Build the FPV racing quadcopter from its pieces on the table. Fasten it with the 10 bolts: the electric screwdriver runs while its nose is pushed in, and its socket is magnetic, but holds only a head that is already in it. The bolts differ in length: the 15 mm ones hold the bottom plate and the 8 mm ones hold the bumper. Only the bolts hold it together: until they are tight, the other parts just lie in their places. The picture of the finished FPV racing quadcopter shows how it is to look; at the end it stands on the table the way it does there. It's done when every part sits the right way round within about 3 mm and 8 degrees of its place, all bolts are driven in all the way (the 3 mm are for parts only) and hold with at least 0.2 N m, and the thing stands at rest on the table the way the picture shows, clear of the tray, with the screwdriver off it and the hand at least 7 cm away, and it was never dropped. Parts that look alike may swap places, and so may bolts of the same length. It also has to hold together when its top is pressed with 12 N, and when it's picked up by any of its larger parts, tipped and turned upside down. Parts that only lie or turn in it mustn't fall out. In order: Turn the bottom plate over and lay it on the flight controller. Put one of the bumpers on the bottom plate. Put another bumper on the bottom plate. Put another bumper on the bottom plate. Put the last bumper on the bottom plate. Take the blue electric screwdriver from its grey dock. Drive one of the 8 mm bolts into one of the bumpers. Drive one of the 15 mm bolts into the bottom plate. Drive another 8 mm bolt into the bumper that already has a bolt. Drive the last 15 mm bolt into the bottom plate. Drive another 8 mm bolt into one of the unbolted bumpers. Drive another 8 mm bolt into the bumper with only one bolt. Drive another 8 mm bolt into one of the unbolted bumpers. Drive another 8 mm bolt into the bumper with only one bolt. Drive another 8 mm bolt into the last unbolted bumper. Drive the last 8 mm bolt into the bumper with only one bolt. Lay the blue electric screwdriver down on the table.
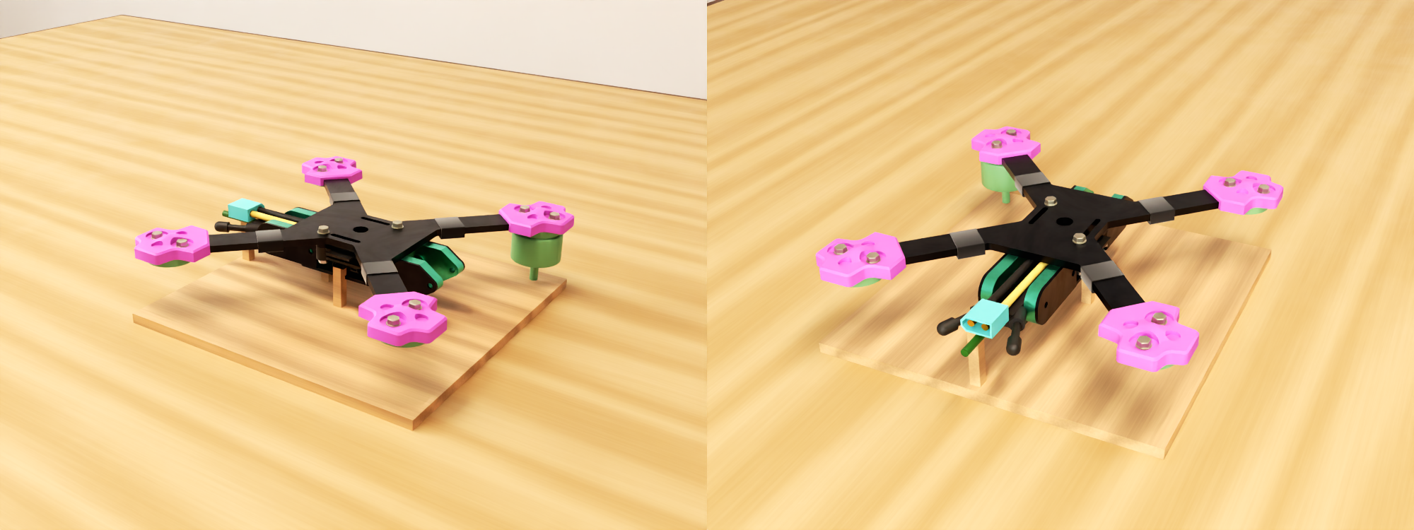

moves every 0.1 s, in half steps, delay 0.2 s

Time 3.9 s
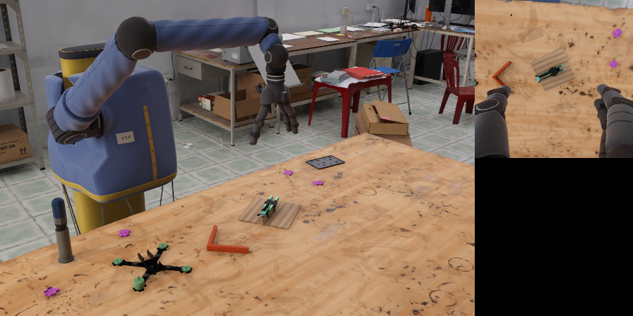C522 R531645664500600501577500564152t500408677i515590678m485590678e427558627

R499498503
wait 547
Re506498495
R499500503
Re506494490
hold
Re508490489
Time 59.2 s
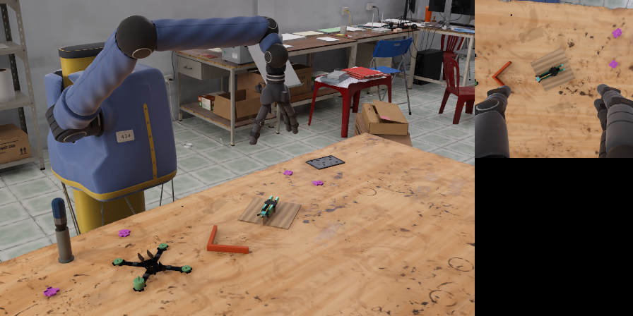C522 R530645663499600501577500564152t500408677i515590678m485590678e427557626

R500500504
Re509488487
Re511490486
Re510484484
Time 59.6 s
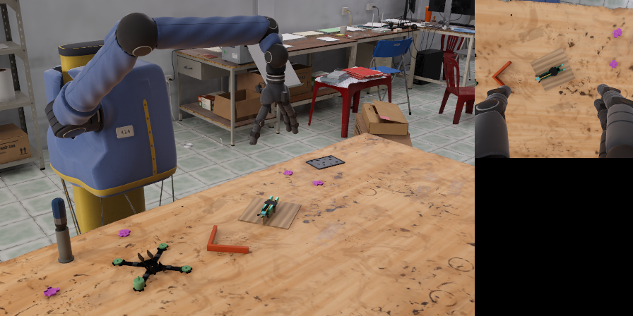C522 R531645664499600501577500564152t500408677i515590678m485590678e428555624

Re509490487
Re509488487
Re511488486
Re511486486
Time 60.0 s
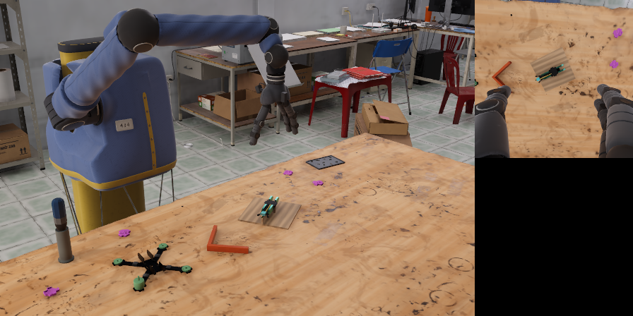C522 R531645663499600501577500564152t500408677i515590678m485590678e429552621

R499500503e511486486
Re511484486
Re511484486
Re511484486
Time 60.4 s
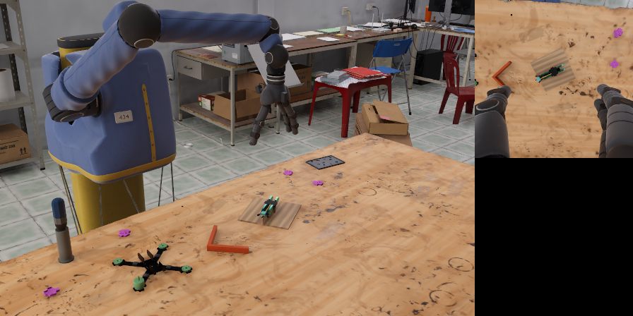C522 R531646663499600501577500564152t500408677i515590678m485590678e431548619

Re511484486
Re513484485
Re514484487
Re514482487
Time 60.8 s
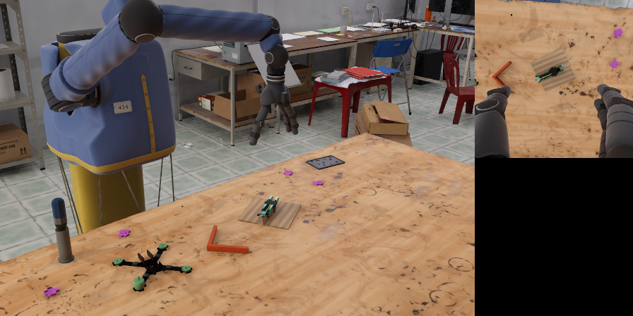C522 R531646663499600501577500564152t500408677i515590678m485590678e433543616

Re514482487
Re512482488
Re514482487
Re514484489
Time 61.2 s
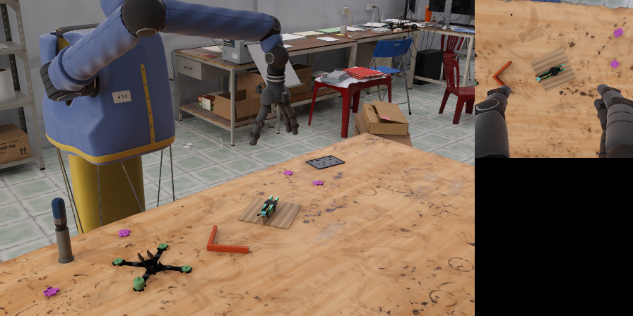C522 R530646663499600501577500564152t500408677i515590678m485590678e435539614

Re514484489
Re513484489
Re513484489
Re514484491
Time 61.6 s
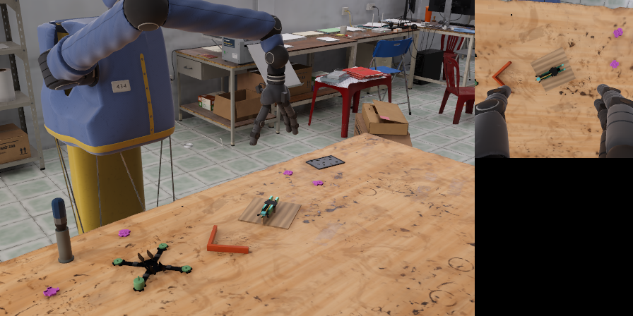C522 R531646663499600501577500564152t500408677i515590678m485590678e438535612

Re514484491
Re512484492
Re512486492
hold
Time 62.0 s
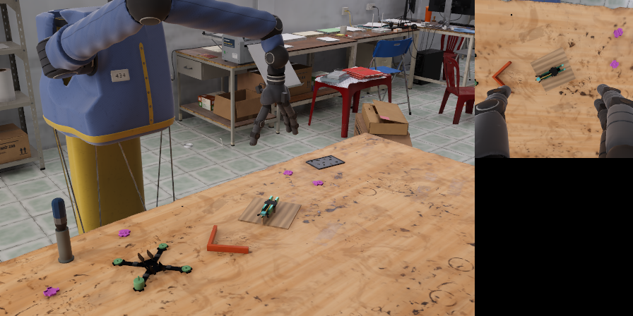C522 R530646663499600501577500564152t500408677i515590678m485590678e440530611

Re511488495
R499496503e511486495
Re512482492
hold
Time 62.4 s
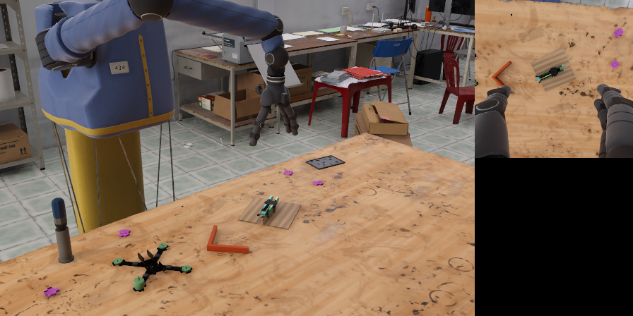C522 R531645663499600501577500564152t500408677i515590678m485590678e441527610

Re509492496
hold
Re509488496
hold
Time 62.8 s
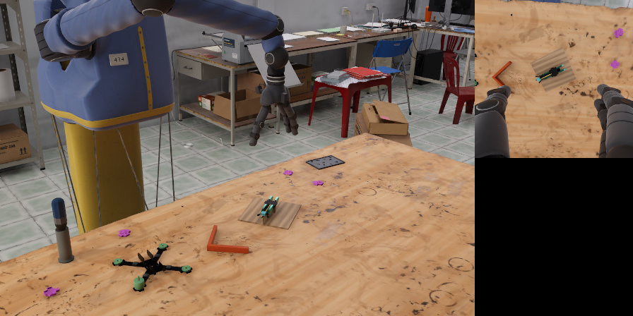C522 R531645663499600501577500564152t500408677i515590678m485590678e443525609

R501494502e509490496
hold
Re509492496
hold
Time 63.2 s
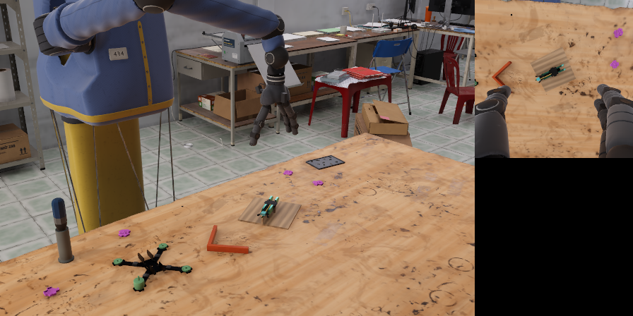C522 R531646663499600501577500564152t500408677i515590678m485590678e444523609

hold
hold
R500494504
hold
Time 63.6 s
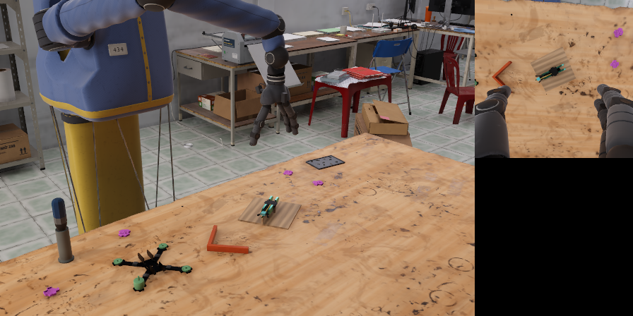C522 R531646663499600501577500564152t500408677i515590678m485590678e444522608

hold
hold
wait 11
R491502491500502500500
R479506475500504500500
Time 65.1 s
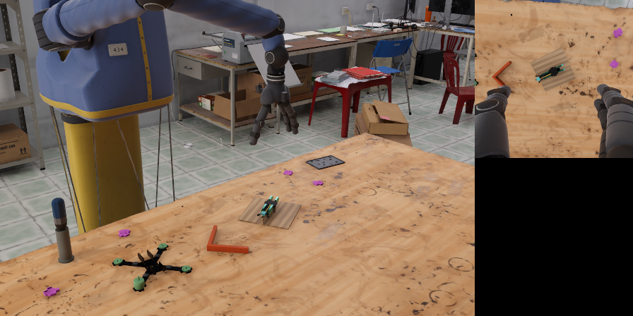C522 R531645663499600501577500564152t500408677i515590678m485590678e444522609

R462514458503506501500
R446522448505508502500t500501500i500499500m500499500
R438528436505510502500t500509500i500491500m500491500e442520439
R438528428504510503500t500512500i500488500m500488500
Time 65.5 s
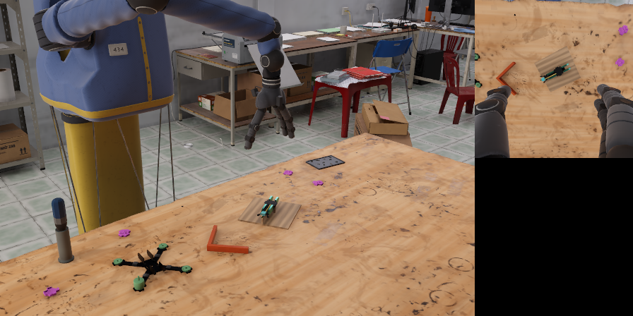C522 R522650654499600503580499560152t500409677i515589678m485589678e437525600

R439528423504510503500t500511499i500489499m500489499
R437530424505510502500t500508499i500490499m500490499
R434528427505510502500t500506500i500489500m500489500e425524441
R434526432504512503500t500506500i500488500m500488500
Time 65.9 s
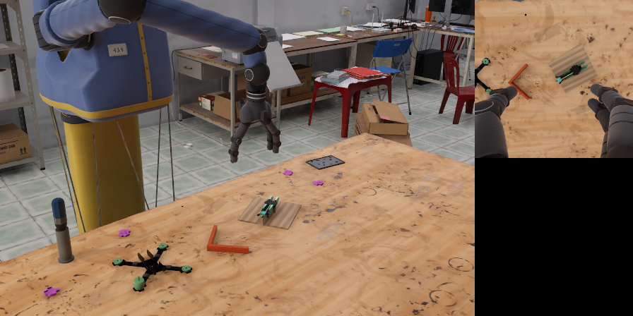C522 R510655639498600506584498555130t500423676i515575678m485575678e422530587

R434528432504512503500t500506500i500488500m500488500
R431536431505510502500t500507500i500488500m500488500e421528451
R432536428504510500500t500508500i500488500m500488500
R433532426504512500500t500509500i500488500m500488500
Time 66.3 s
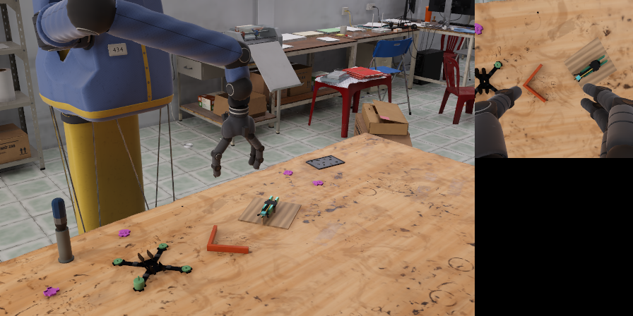C522 R494664622498599510588497547104t500432677i515558678m485558678e405534576

R436528427505512502500t500509500i500488500m500488500e422524462
R438528426505510502500t500509500i500488500m500488500
R438528426504510503500t500510500i500488500m500488500
R438530426503512501500t500510500i500495500m500495500e423526475
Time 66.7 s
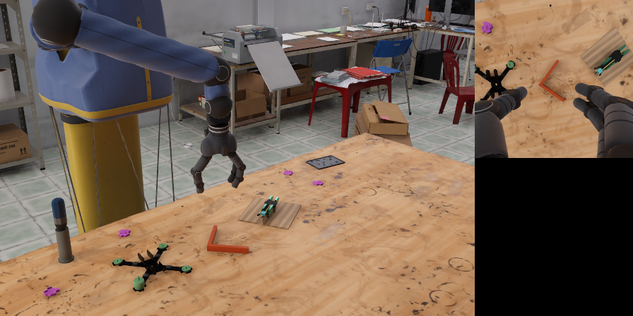C522 R482669608498599514591496541081t500442677i515545678m485545678e388539568

R436526427504512500500t500511500i500495500m500495500
R431526427504510500500t500512500i500496500m500496500e422520480
R431526427504510500500t500512500
R433530426504512500500t500506499i500494499m500494499
